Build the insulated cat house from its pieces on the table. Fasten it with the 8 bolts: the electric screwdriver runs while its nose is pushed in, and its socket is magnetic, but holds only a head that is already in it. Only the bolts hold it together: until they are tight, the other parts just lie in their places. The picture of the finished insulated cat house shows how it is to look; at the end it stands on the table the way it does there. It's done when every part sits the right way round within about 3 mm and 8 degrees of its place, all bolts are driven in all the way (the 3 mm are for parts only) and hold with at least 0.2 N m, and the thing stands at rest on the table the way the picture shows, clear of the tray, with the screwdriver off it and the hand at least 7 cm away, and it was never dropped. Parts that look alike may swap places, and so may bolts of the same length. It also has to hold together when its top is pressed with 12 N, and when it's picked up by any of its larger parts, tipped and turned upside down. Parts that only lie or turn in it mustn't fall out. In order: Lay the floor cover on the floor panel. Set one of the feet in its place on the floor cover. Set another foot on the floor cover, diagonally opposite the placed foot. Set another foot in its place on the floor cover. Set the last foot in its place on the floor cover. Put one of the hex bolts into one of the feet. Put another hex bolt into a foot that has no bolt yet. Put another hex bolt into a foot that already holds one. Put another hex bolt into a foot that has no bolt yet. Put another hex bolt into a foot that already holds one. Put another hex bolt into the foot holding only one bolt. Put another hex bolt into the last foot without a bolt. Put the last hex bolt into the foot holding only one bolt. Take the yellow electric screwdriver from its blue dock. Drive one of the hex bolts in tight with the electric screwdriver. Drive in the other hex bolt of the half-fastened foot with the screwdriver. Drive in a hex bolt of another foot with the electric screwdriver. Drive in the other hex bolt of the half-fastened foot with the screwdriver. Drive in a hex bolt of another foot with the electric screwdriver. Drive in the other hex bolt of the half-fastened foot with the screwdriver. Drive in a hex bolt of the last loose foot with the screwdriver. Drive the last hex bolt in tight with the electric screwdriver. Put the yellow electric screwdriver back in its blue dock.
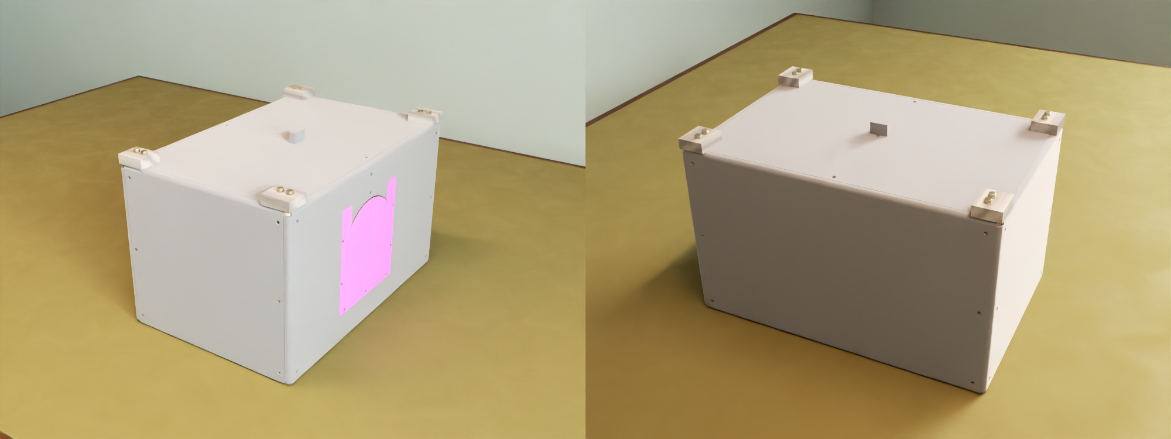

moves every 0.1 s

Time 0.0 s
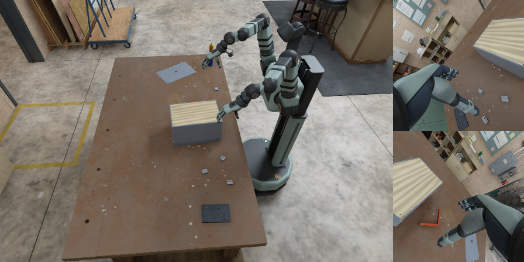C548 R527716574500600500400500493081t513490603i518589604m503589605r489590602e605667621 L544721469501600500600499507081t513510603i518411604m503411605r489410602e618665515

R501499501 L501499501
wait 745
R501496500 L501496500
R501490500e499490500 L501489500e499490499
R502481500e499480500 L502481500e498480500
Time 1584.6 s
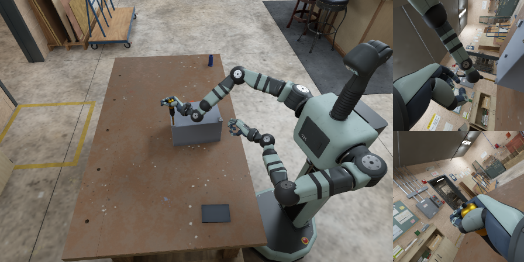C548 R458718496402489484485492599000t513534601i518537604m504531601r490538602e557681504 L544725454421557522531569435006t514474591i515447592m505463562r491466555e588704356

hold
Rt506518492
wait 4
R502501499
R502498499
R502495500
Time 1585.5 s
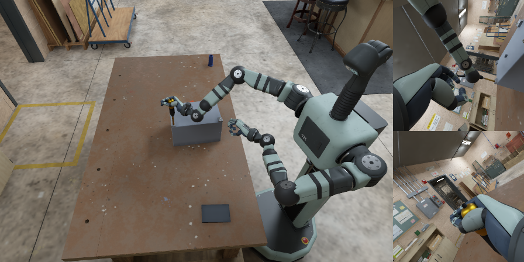C548 R458718496402489484485492599000t513534601i518537604m504531601r490538602e557680504 L543725454421557522531569435006t514474591i515447592m505463562r491466555e588704356

R503491500
R503485499i495472479
R505479496500499502500i495471477
R510479492500498501500i495472479
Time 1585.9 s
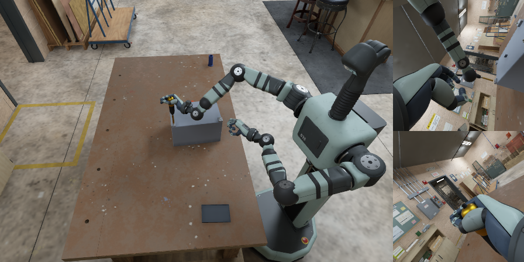C548 R459713495402488484484492598000t513534601i518537604m504531601r490538602e558677505 L543725454421557522532569435006t514474591i515447592m505463562r491466555e588704356

R514481488500497500500i495473480
R515484486500496500500
R514489487500496500500
R512494488
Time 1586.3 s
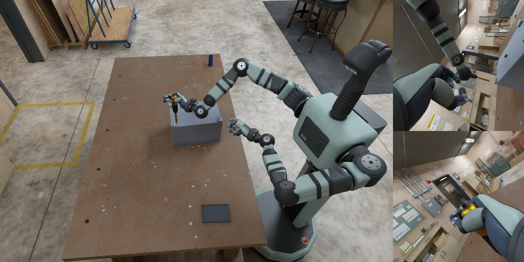C548 R463707491403488479480492598000t513534601i518537604m504531601r490538602e561671507 L543725454421557522531569435006t514474591i515447592m505463562r491466555e588704356

R509498492500498500500
R505499496
hold
hold
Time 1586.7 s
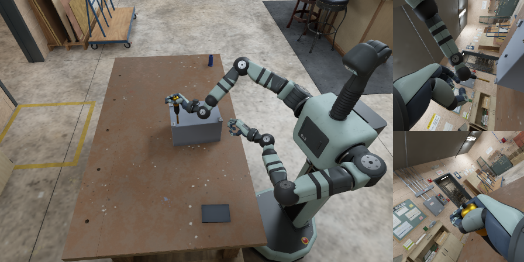C548 R466707488403488477478492597000t513534601i518537604m504531601r490538602e561670507 L543725454421557522532569435006t514474591i515447592m505463562r491466555e588704356

hold
hold
hold
B498500500
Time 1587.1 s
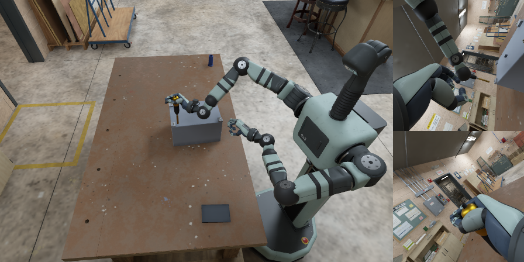C548 R466707488403488477478492597000t513534601i518537604m504531601r490538602e561670507 L543725454421557522532569435006t514474591i515447592m505463562r491466555e588704356

B490498500
B477496500
R506496501 B463494499
B451493498
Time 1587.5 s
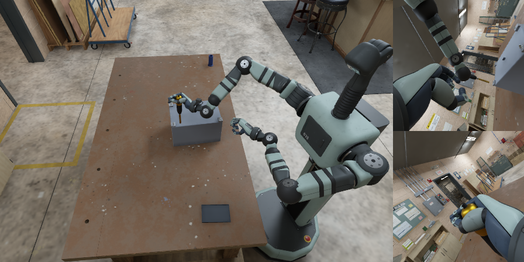C548 R472708492403488477478492597000t513534601i518537604m504531601r490538602e569669512 L549726457421558522532569435006t514474591i515447592m505463562r491466555e595704360

B442492498
R504497500501500500500 B437491499
B437490499
B439490499
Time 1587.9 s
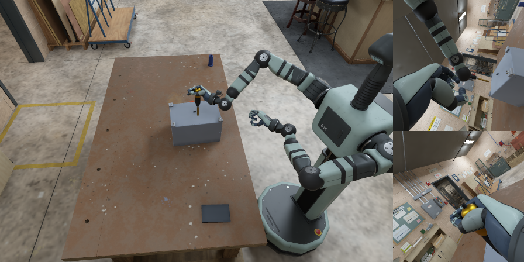C548 R497706506403487478478492597000t513534601i518537604m504531601r490538602e592669524 L575725471421557523531569434006t514474591i515447592m505463562r491466555e617704372

B445491499
B454493499
B464495499
B477497499
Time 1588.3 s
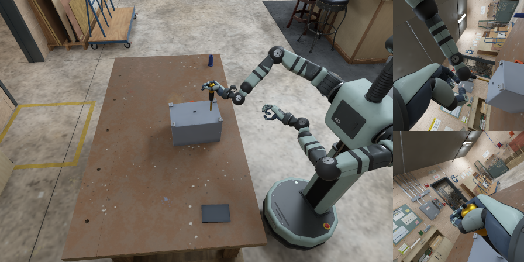C548 R515707516403488478479492597000t513534601i518537604m504531601r490538602e610670533 L592725481421557523531569434006t514474591i515447592m505463562r491466555e635704381

hold
hold
Rt507518492
hold
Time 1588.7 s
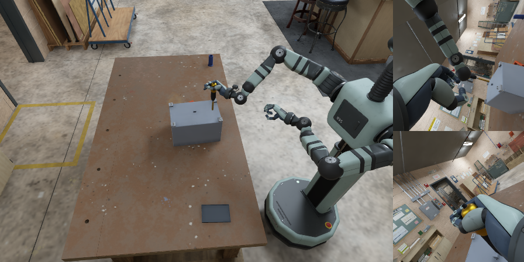C548 R516707516403488478479492597000t513534601i518537604m504531601r490538602e612670534 L593726481421557523531569435006t514474591i515447592m505463562r491466555e637704382

hold
hold
hold
hold
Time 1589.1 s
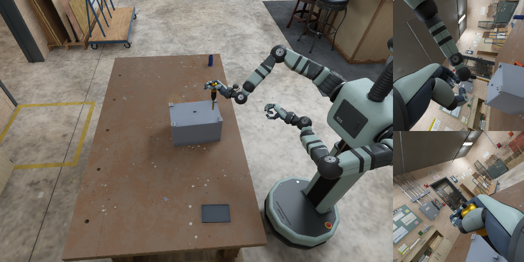C548 R517707517403488478479492597000t513534601i518537604m504531601r490538602e612670535 L594725482421557523531569434006t514474591i515447592m505463562r491466555e637704383

hold
Ri495473479
hold
Ri495472479
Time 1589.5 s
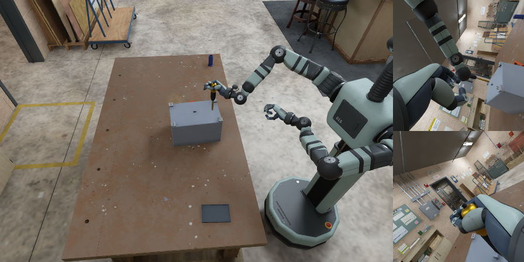C548 R516707516403488478479492597000t513534601i518537603m504531601r490538602e612670534 L593725481421557523531569434006t514474591i515447592m505463562r491466555e637704383

Ri495472478
R505498497i495473479
R507499494500499499500i495473480
R513499488500497499500
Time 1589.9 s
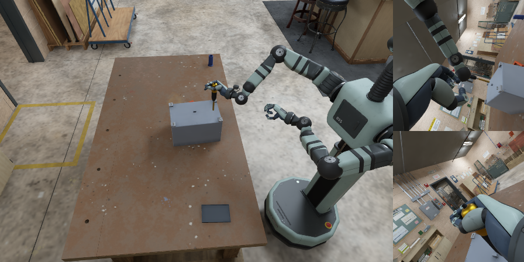C548 R517707516403488478479492597000t513534601i518537603m504531601r490538602e612669535 L594725482421557523531569434006t514474591i515447592m505463562r491466555e637704383

R519499482500495500500i495473479
R522501478500494500500i495473480
R522505478500494500500
R518508482500496500500i495472479
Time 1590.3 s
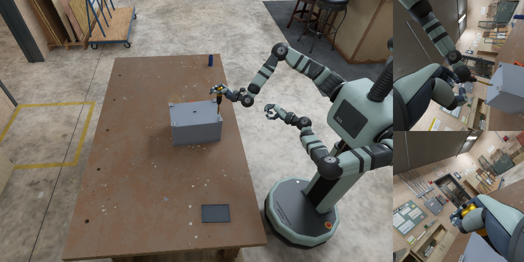C548 R525708507405488470471492595000t513534601i518537604m504531601r490538602e612664531 L594725482421557523531569434006t514474591i515447592m505463562r491466555e637704383

R512509487500497500500i495473479
R506508494i495473480
R503506498
R502502499i495473479
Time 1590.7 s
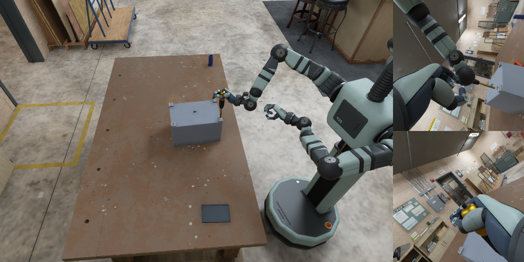C548 R528712504406488467468492594000t513534601i518537604m504531601r490538602e610664528 L594725482421557523531569434006t514474591i515447592m505463562r491466555e637704383

Ri495473480
R502498499501500500500
hold
hold
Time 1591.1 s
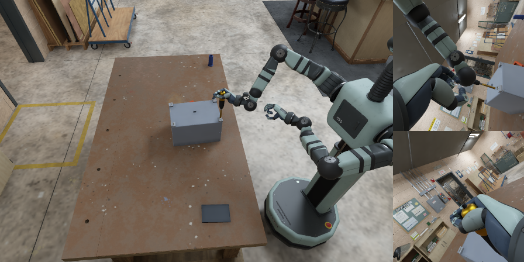C548 R528713504406488467468492594000t513534601i518537604m504531601r490538602e610665527 L594725482421557523531569434006t514474591i515447592m505463562r491466555e637704383

hold
hold
hold
hold
hold
hold
hold
hold
hold
hold
hold
hold
hold
hold
hold
hold
hold
hold
hold
hold
hold
hold
hold
hold
hold
hold
hold
hold
hold
hold
Ri495473479
hold
Ri495472479
Ri495472478
Ri495473479
Ri495473480
hold
Ri495473479
Ri495473480
hold
Ri495472479
Ri495473480
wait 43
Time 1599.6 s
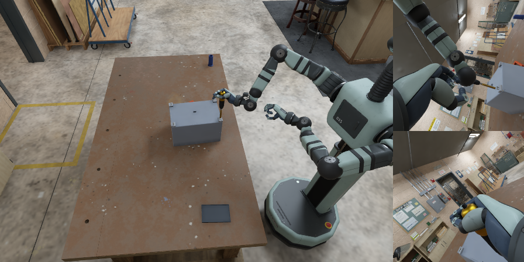C548 R528713504406488467468491594000t513534601i518537603m504531601r490538602e610665527 L594725482421557523531569434006t514474591i515447592m505463562r491466555e637704383

hold
hold
Ri495473480
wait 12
Ri495473480
hold
hold
R502500499
R502502499
R502502500
hold
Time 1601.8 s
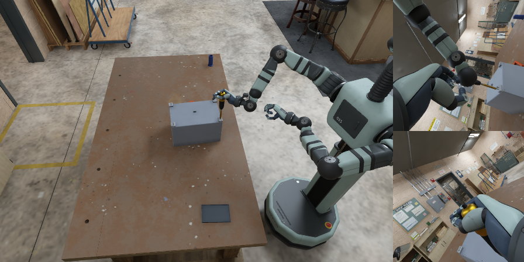C548 R528714504406488467468492594000t513534601i518537604m504531601r490538602e609665527 L594725482421557523531569434006t514474591i515447592m505463562r491466555e637704383

hold
R502498499
hold
hold
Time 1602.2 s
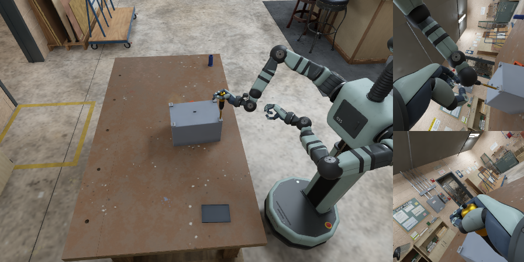C548 R528714504406488467468491594000t513534601i518537604m504531601r490538602e609665527 L594725482421557523531569434006t514474591i515447592m505463562r491466555e637704383

hold
hold
hold
hold
hold
hold
hold
hold
hold
hold
hold
hold
hold
hold
hold
hold
hold
hold
hold
Ri495473480
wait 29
R501498499
hold
R500498499
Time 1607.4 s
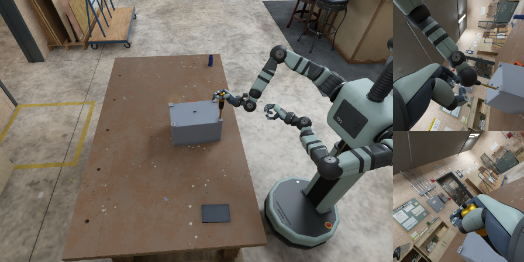C548 R528714504406488467468491594000t513534601i518537603m504531601r490538602e609665527 L594725482421557523531569434006t514474591i515447592m505463562r491466555e637704383

hold
hold
hold
hold
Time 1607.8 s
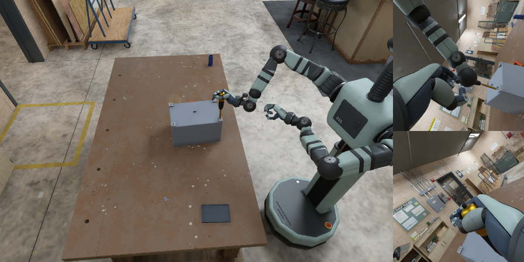C548 R527714504406488467468491594000t513534601i518537603m504531601r490538602e609666527 L594725482421557523531569434006t514474591i515447592m505463562r491466555e637704383

hold
hold
hold
hold
Ri495473479
hold
hold
Ri495472478
hold
Ri495472479
Ri495473479
Ri495474480
hold
Ri495473480
Ri495471477
hold
Ri495473480
hold
hold
hold
hold
hold
hold
hold
hold
Ri495472479
hold
hold
Ri495473480
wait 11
R503499500
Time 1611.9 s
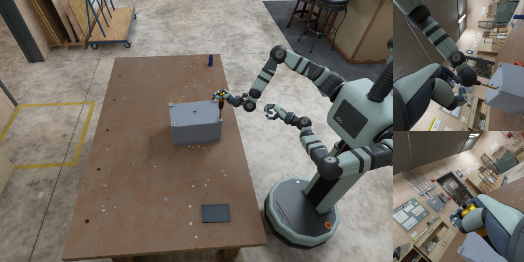C548 R527714504406488467468491594000t513534601i518537604m504531601r490538602e609665527 L594725482421557523531569434006t514474591i515447592m505463562r491466555e637704383

Ri495472479
R503498499
Ri495473480
hold
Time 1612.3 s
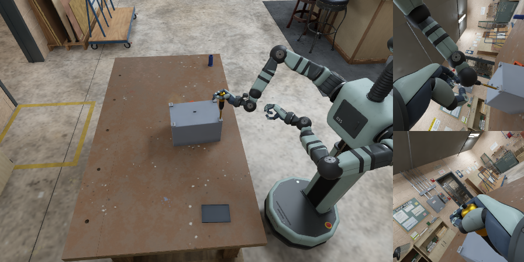C548 R528714504406488467468491594000t513534601i518537604m504531601r490538602e609665527 L594725482421557523531569434006t514474591i515447592m505463562r491466555e637704383

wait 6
Ri495472479
hold
Ri495473480
hold
hold
hold
hold
hold
Ri495472479
hold
Ri495473480
hold
hold
hold
Ri495472479
hold
Ri495473480
hold
hold
hold
Ri495472479
hold
hold
Ri495473480
hold
hold
hold
Ri495472479
hold
hold
Ri495473480
hold
hold
Ri495472479
hold
hold
Ri495473480
hold
hold
hold
Ri495472479
R502499499 L502500499
R502501499 L502502499
R502502499i495473480 L502503499
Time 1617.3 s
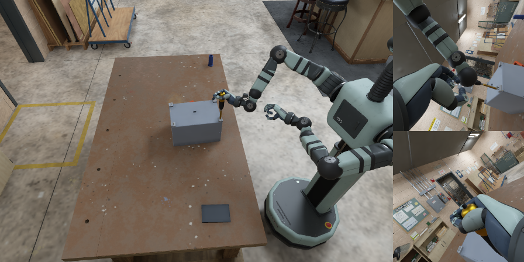C548 R528714504406488467468491594000t513534601i518537604m504531601r490538602e609666527 L594726482421557523531569434006t514474591i515447592m505463562r491466555e637705383

hold
hold
hold
R502499500
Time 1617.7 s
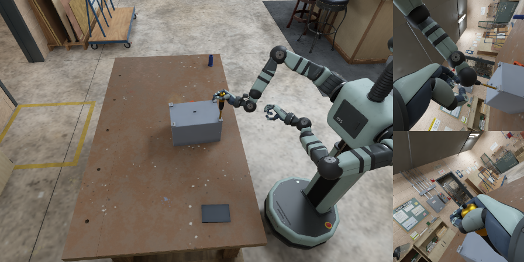C548 R528715504406488467468491594000t513534601i518537604m504531601r490538602e609666527 L594726481421557523531569434006t514474591i515447592m505463562r491466555e637705383

hold
hold
hold
hold
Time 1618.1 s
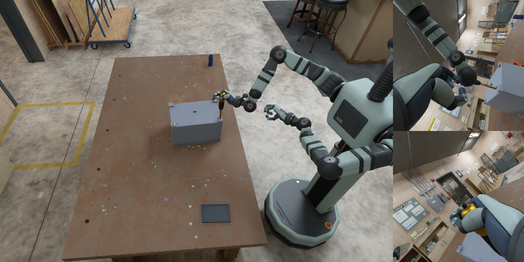C548 R528715504406488467468491594000t513534601i518537604m504531601r490538602e609666527 L594726481421557523531569434006t514474591i515447592m505463562r491466555e637705383

hold
hold
hold
hold
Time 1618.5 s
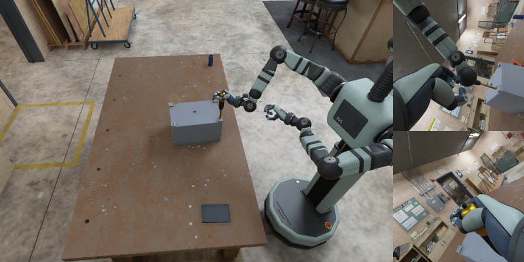C548 R528715504406488467468491594000t513534601i518537604m504531601r490538602e609666527 L594726481421557523531569434006t514474591i515447592m505463562r491466555e637705383

hold
hold
hold
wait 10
Ri495473479
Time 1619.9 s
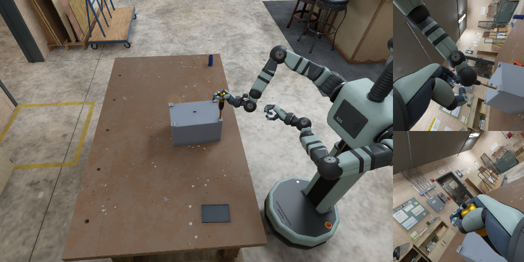C548 R528715504406488467468491594000t513534601i518537604m504531601r490538602e609666527 L594726481421557523531569434006t514474591i515447592m505463562r491466555e637705383

hold
Ri495472479
Ri495472478
hold
Ri495473480
Ri495472479
hold
Ri495473480
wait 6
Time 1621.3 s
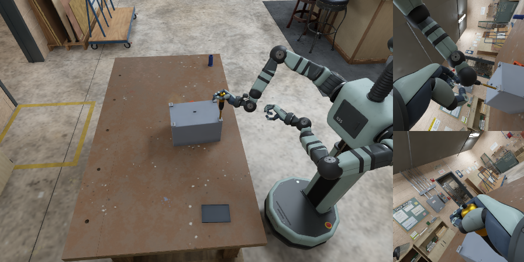C548 R528715504406488467468491594000t513534601i518537604m504530601r490538602e609666527 L594726481421557523531569434006t514474591i515447592m505463562r491466555e637705383

hold
hold
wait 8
R502500499
R502501499
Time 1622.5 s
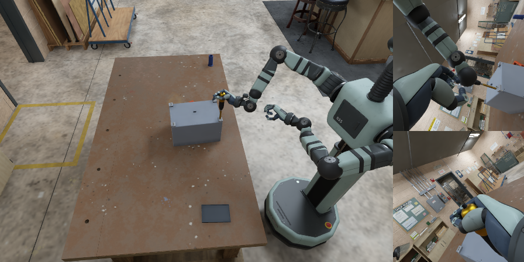C548 R528715504406488467468491594000t513534601i518537604m504530601r490538602e609666527 L594726481421557523531569434006t514474591i515447592m505463562r491466555e637705383

R502502500
R501502500
R501502500
hold
R502502500
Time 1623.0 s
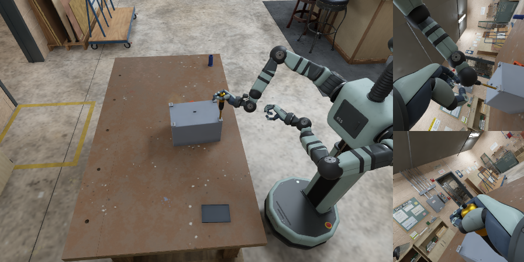C548 R528715504406488467468491594000t513534601i518537604m504530601r490538602e609666527 L594726481421557523531569434006t514474591i515447592m505463562r491466555e637705383

hold
R502503499
hold
R501501499
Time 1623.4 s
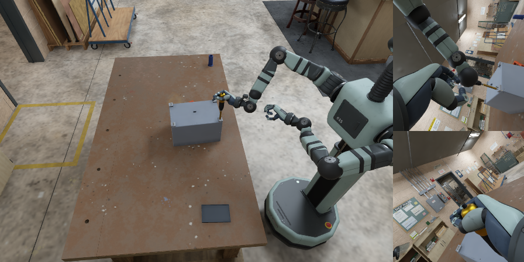C548 R528716504406489467468491594000t513534601i518537604m504530601r490538602e609666526 L594726481421557523531569434006t514474591i515447592m505463562r491466555e637705383

R501501500
hold
R502502500
hold
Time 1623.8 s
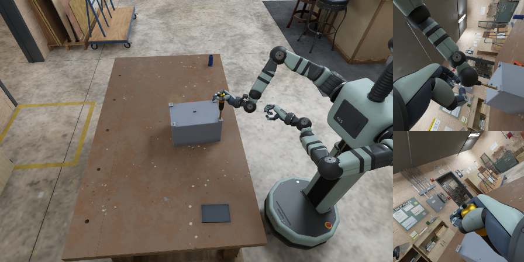C548 R528716504406489467468491594000t513534601i518537604m504530601r490538602e609667526 L594726481421557523531569434006t514474591i515447592m505463562r491466555e637705383

hold
R501502499
hold
hold
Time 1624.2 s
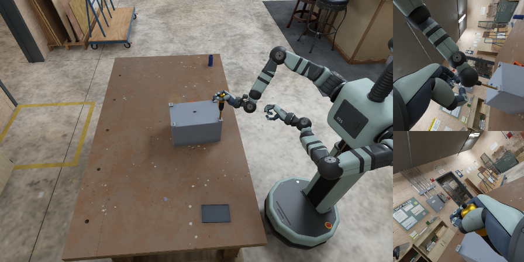C548 R528716504406489467468491594000t513534601i518537604m504530601r490538602e609667526 L594726481421557523531569434006t514474591i515447592m505463562r491466555e637705383

hold
hold
hold
R502502500
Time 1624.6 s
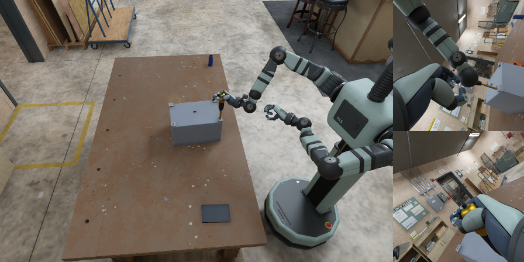C548 R528716504406489467468491594000t513534601i518537603m504530601r490538602e609667526 L594726481421557523531569434006t514474591i515447592m505463562r491466555e637705383

hold
hold
hold
hold
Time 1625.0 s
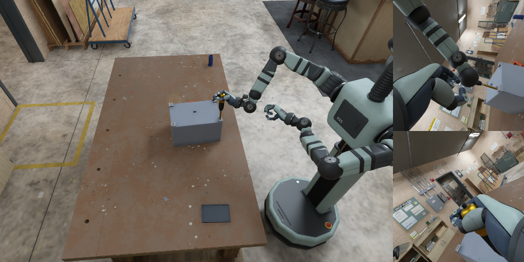C548 R528716504406489467468491594000t513534601i518537603m504530601r490538602e609667526 L594726481421557523531569434006t514474591i515447592m505463562r491466555e637705383

hold
R501502500
hold
hold
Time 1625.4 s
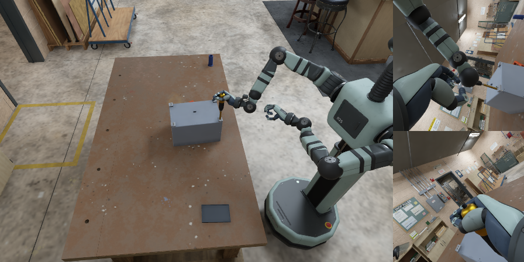C548 R528716504406489467468491594000t513534601i518537603m504530601r490538602e609667526 L594726481421557523531569434006t514474591i515447592m505463562r491466555e637705383

R502502499
hold
hold
Ri495473480
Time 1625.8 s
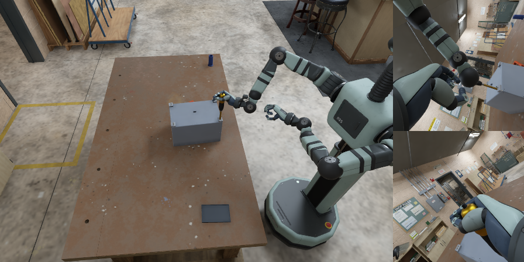C548 R528717504406489467468491594000t513534601i518537603m504530601r490538602e608667526 L594726481421557523531569434006t514474591i515447592m505463562r491466555e637705383

R501502500
hold
hold
hold
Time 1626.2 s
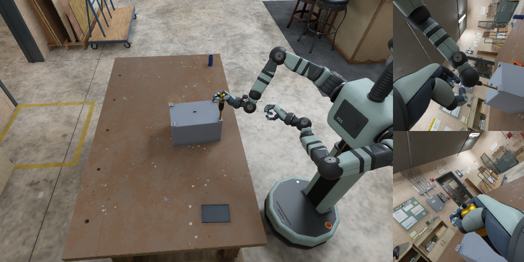C548 R528717504406489467468491594000t513534601i518537604m504530601r490538602e608667526 L594726481421557523531569434006t514474591i515447592m505463562r491466555e637705383

R502502499
hold
hold
R501502500
